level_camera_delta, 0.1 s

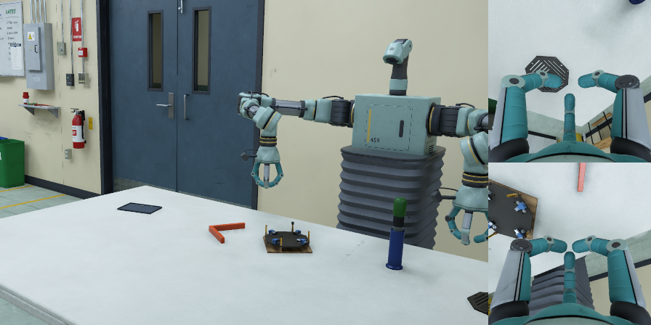R 91 388 1619, 1 100 0, 10 0 100, 10, tips 0 -13 133, 11 7 133, -11 6 133. L 581 402 1142, 0 100 1, -43 -1 90, 29, tips 0 23 132, 19 -11 133, -19 -11 132. Base. Camera 538, 1 18 98, 100 -3 0

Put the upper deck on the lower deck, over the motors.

R500500500500500500501t500500500i500500500m500500500 L532545461499488501501t500500500i501499500m499500501 B500500500
